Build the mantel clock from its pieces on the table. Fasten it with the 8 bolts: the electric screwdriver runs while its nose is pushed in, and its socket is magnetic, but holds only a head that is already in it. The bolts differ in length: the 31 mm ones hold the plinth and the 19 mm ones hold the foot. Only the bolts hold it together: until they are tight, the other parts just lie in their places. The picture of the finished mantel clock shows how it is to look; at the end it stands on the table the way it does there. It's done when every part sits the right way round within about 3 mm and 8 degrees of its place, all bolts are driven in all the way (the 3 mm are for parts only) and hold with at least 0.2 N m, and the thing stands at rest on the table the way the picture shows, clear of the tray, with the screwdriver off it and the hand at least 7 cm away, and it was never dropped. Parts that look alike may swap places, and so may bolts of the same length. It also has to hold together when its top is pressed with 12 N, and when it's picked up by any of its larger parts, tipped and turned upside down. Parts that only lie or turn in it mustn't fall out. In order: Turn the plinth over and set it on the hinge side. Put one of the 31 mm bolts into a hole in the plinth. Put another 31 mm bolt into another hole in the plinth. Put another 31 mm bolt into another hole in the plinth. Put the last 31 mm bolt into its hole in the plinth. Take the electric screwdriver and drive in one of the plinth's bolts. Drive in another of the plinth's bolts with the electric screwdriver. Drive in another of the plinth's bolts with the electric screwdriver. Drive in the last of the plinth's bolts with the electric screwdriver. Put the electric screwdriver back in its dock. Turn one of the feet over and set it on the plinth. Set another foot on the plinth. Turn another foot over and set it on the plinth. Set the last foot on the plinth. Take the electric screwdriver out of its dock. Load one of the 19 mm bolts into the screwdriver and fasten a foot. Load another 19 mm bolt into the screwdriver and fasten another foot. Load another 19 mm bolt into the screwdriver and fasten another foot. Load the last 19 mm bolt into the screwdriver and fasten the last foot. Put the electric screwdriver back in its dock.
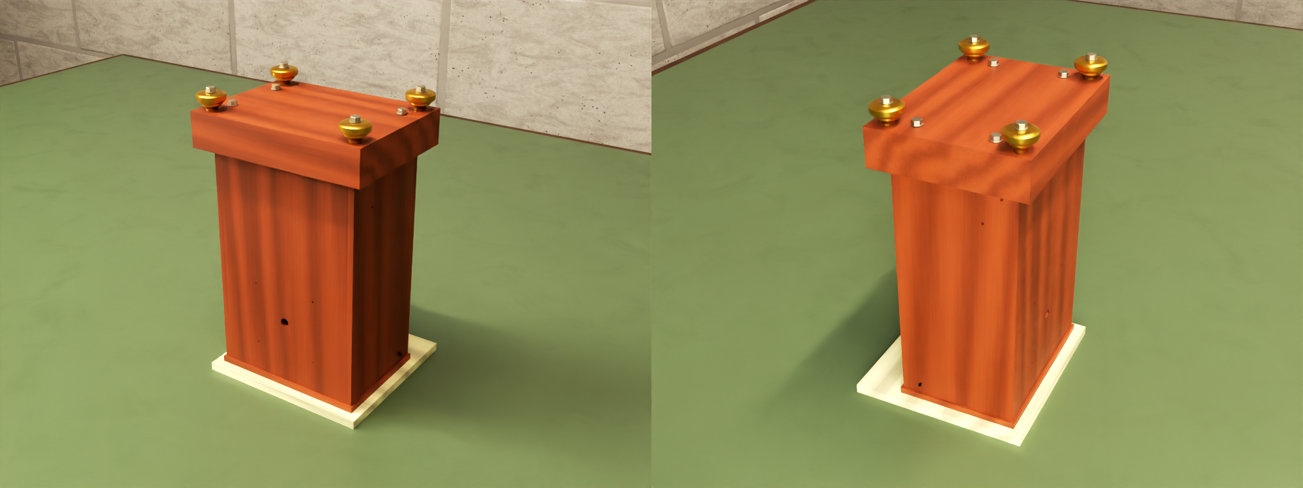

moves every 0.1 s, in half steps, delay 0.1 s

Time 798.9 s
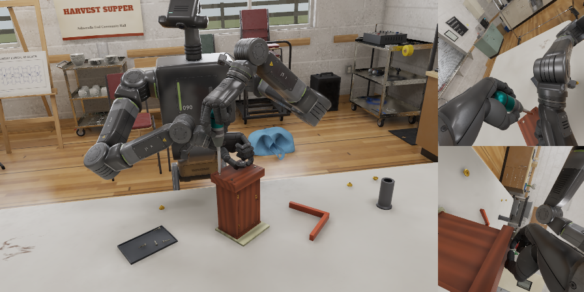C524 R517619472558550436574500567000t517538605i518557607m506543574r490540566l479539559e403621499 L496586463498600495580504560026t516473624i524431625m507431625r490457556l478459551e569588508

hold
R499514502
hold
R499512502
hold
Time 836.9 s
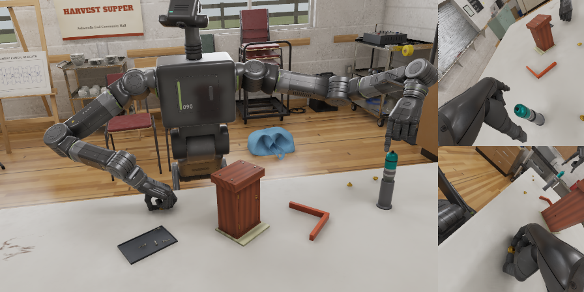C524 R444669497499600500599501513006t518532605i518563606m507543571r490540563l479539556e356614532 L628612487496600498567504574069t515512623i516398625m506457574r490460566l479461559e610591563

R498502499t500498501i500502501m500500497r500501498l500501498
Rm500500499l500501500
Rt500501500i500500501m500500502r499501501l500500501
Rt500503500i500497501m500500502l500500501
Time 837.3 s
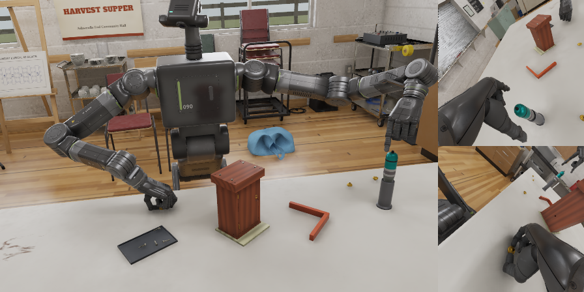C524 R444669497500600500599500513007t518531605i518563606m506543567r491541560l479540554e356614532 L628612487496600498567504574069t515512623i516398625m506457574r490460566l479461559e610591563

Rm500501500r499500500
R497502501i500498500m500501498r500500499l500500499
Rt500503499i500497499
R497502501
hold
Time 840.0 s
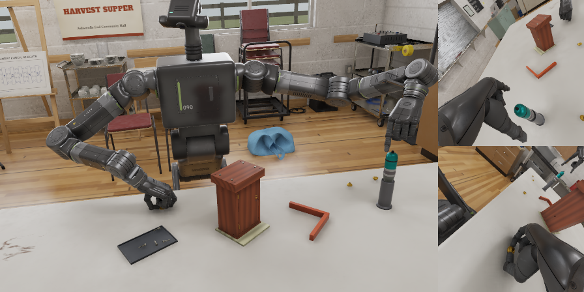C524 R444668497499600500599501513005t518533606i518562607m506545563r490543556l478542551e357617533 L628612487496600498567504574069t515512623i516398625m506457574r490460566l479461559e610591563

R500490500i501494497
hold
hold
hold
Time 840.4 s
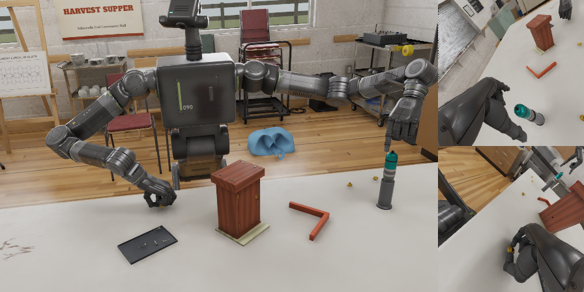C524 R445666497499600500599501513005t518533606i518562608m506545563r490543556l478542551e357617533 L628612487496600498567504574069t515512623i516398625m506457574r490460566l479461559e610591563

R497498501
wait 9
Rt500505498
hold
hold
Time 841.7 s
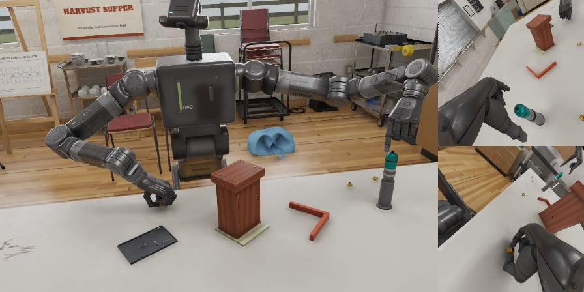C524 R444666497499600500599501513005t518533606i518562607m506545563r490543556l478542551e357616533 L628612487496600498567504574069t515512623i516398625m506457574r490460566l479461559e610591563

hold
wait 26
R500496500 L494496499
R500492500 L487496498500502500500
R498478499504502497500 L473492495498502504500e502498510
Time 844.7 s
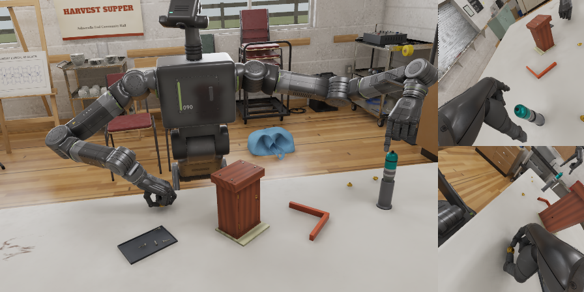C524 R445666497499600500599501513006t518533606i518562607m506545563r490543556l478542551e357616533 L627612487496600498568504573069t515512623i516398625m506457574r490460566l479461559e610592563

R497462496509504496500 L458488490495502506500
R498442490515506492500 L438482486493504510500
R503426481524510488500 L418478480489506517500t500497501i499500500
R508422475530512486500 L406474477485508521500t500490501i499505500
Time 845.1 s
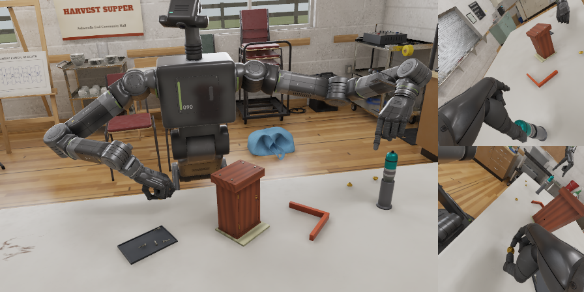C524 R445656496504600509599495509006t518533606i518562607m506545563r490543556l478542551e356614531 L616609484490599494569511571069t515512623i516399625m506457574r490460566l479461559e610592565

R512428472531512484500 L405472476484508523500t501485501i500511500
R517436471531512482500 L406470477483508525500t500487499i500511498
R519442472531512482500 L408470478481510528500t500490494i500511491e494524499
R521446472531514482500 L405472479480512530500t500490488i501512483
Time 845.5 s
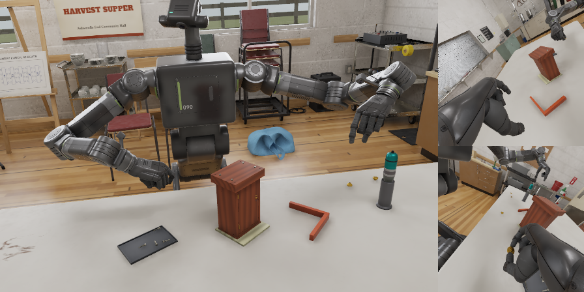C524 R449639490520593532598481496005t518533606i518562607m506545563r490543556l478542551e361614524 L593603478470594482569535563045t515495623i515413623m506457574r490460566l479461559e609598567

R524450472532514485500 L404472478479512532500t501489484i501511485
R525456473532512485500 L406472477479510532500t501491488i501510491
R527460473531512482500 L408472478477510531500t501489493i501510498
R529462474531514482500 L405474479477512531500t500495498i500500499
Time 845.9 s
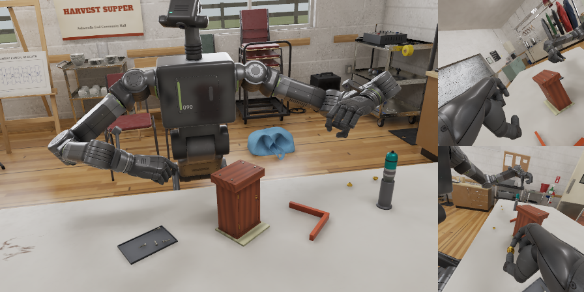C524 R456629484534579551594472481005t518533606i518562607m506545563r490543556l478542551e367617518 L572597472447580472563559550025t516482607i516427608m506457574r490460566l479461559e605607563

R531466475531514484500 L404476478479512532500t500494498i501504498m500500498r500500499l500499499e466554469
R531468475531514484500 L405478476479510532500t501490497i502509496m500500497r500500497l500500498
R532470476531514484500 L405480476480510530500t502484495i503516494m500500497l500500497
R534470477531514482500 L403480475478510529500t501486495i502513495m500500497r500500497l501500497
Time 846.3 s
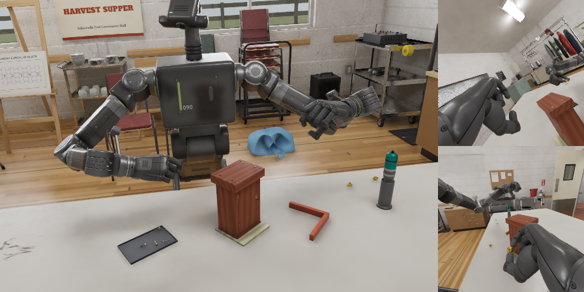C524 R462622480547563562588468466005t518533606i518562607m506545563r490543556l478542551e371619516 L553592468430564467553577536013t517473605i518434605m506457572r490460564l479461558e599616558

R535472480531514482500 L404480473479510528500t501491497i501508498m500500497r500500497
R535474480531512484500 L404486473483508525500t499510503i498490505m500500502r500500502l500500503e440544454
R537474481531512484500e522514493 L402490472485508521500t499512505m500499503r500500502l499500503
R539476482531514482500 L409498471486506520500t499511504
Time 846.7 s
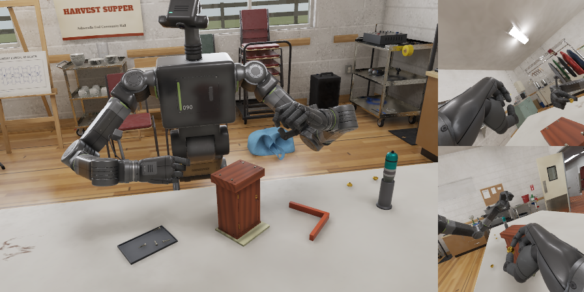C524 R471616475559541569581467451005t518533606i518562607m506545563r490543556l478542551e378623513 L532588461417544465539590522005t518468604i518438605m506457571r490460563l479461557e587627548

R539478482533514483500 L421508471489504517500m500500502r500500502l500500501
R541478481532514485500 L438514477493504510500i500499501
R541478481531514484500 L457514483495502504500
R544478480531514484500 L474510489m500500501
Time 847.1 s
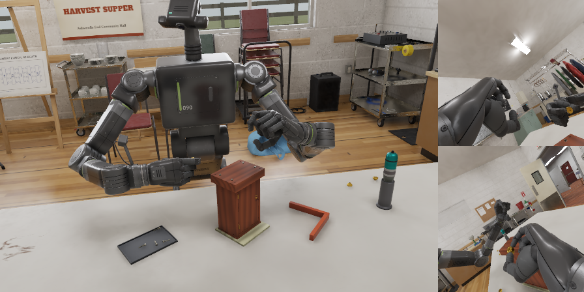C524 R480610470570516570571472435005t518533606i518562607m506545563r490543556l478542551e383627513 L516590455412533465530594514015t517474606i517431608m506457574r490460566l479461559e573634540

R546478481531514484500 L485506494
R550478481531514482500 L492500498
R552476482531514482500
R556474479531514484500
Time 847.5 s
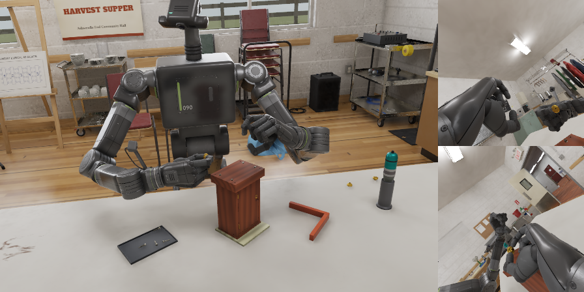C524 R490605465577491563561480423005t518533606i518562607m506545563r490543556l478542551e391632513 L513591454412533465530595514016t517475606i517431608m506456574r490460566l479461559e570635538

R558472478531514484500e539512495
R559470476531514484500
R559466476531512484500i501494496
R552466477524510488500
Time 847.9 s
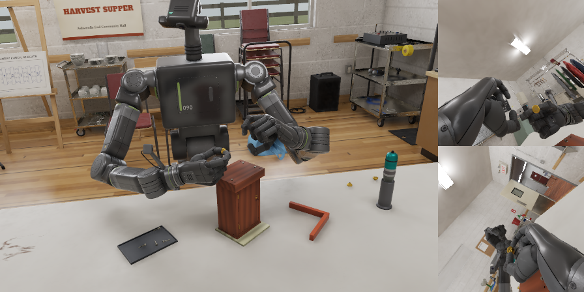C524 R503598459580468551551492415005t518533606i518562607m506545563r490543556l478542551e400635512 L513591454412533465530595514016t517475606i517431608m506456574r490460566l479461559e570635538

R540470482518508491500i501494497
R526476489512506495500t500505498
R514484494505504498500
R505490498503502499500
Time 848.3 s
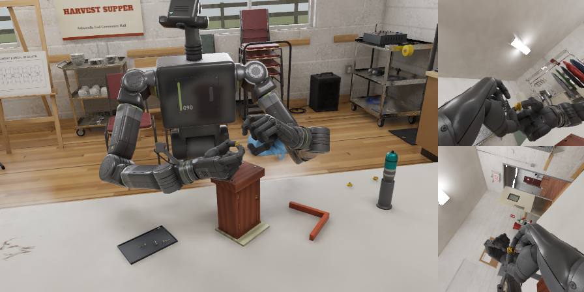C524 R511592455580458543547500412006t518533606i518562607m506545563r490543556l478542551e408635509 L513591454412533465530595514016t517475606i517431608m506456574r490460566l479461559e570635538

hold
R499498502
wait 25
Rt500506497
hold
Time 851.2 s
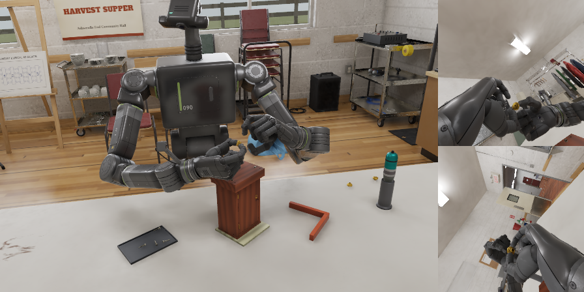C524 R512592454580457542547501412006t517533606i518562607m506545563r490543556l478542551e408635509 L513591454412533465530595514016t517475606i517431608m506456574r490460566l479461559e570635538

hold
L495498502
L490500502502498496500
L484502501503496495500
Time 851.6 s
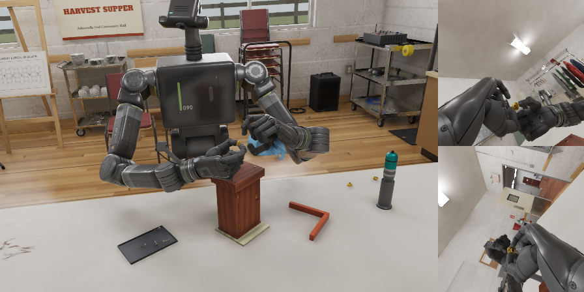C524 R512592454580457542547501412006t517533606i518562607m506545563r490543556l478542551e408635509 L513591454412533465530594514016t517475606i517431608m506456574r490460566l479461559e570635538

L482504500504496493500
L481504497
L484502496
L487502498
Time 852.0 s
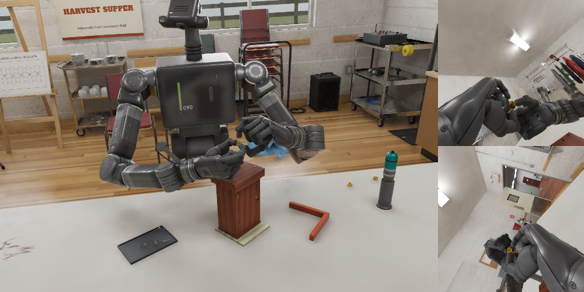C524 R512592454580457542547501412006t517533606i518562607m506545563r490543556l478542551e408635509 L509593453414537464533593516016t517475606i517431608m506456574r490460566l479461559e570635538

L494500499
L497500501
hold
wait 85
Ri501495498
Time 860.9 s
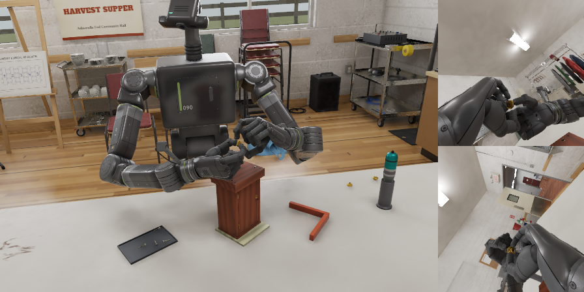C524 R512592454580457542547501412006t517533606i518562607m506545563r490543556l478542551e408635509 L508593452414537464533593516016t517475606i517431608m506456574r490460566l479461559e569635537

hold
hold
hold
Ri501494497
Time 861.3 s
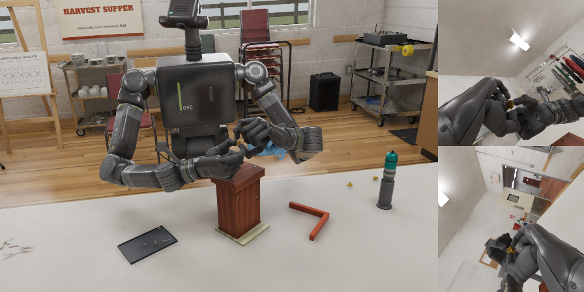C524 R512592454580457542547501412005t517533606i518562607m506545563r490543556l478542551e408635509 L508593452414537464533593516016t517475606i517431608m506456574r490460566l479461559e569635537

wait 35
Lt500497500i500503500
Lt500499500i500502499
Lt500496499i500504498m500500498r500499498l500500498
Lt501495498i501505498m500500497r500500497l501500497
Lm500500497
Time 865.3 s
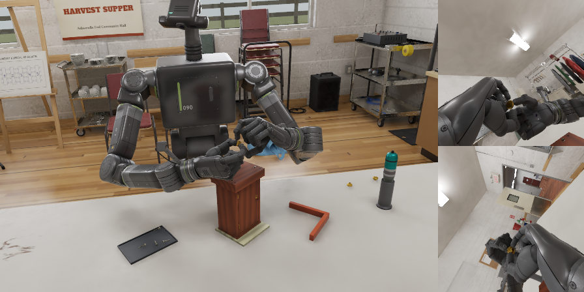C524 R512592454580457542547501412005t517533606i518562607m506545563r490543556l478542551e408635509 L508593452414537464533593516011t517472606i518435607m506456573r490460565l479461558e569635537

Lm500500497r500500497l501499497
Lt500499500i500501500m500500497r500500497
Lt500498500i500502500m500500497l500500498
Lm500500497r499500497l500500498
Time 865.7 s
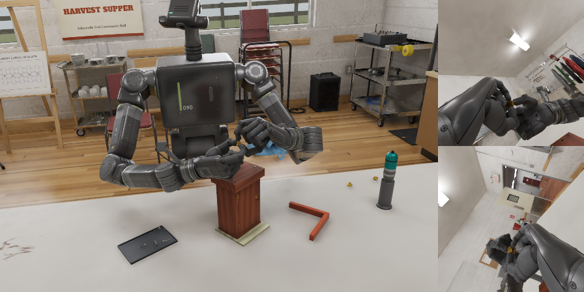C524 R512592454580457542547501412005t517533606i518562607m506545563r490543556l478542551e408635509 L508593452414537464533593516007t518468605i518437606m506456570r491460561l479460555e569635537

Lt500497500i500504500m500500497l500500498
Li500503500m500500497r500499497
Lr500499499l500499499
Lt500496499i501504499m500499498r500498499
